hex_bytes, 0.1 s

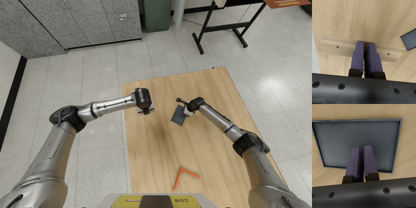R 208 821 256, -32 95 -2, 32 13 94, 6. L -61 649 215, 0 100 -1, 97 0 26, 7. Base. Head 0 69. Camera 1612, 0 93 37, 100 0 0

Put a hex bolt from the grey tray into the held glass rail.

81A7E77F07D77F1813EE8800800800800800800FFF800800800800800
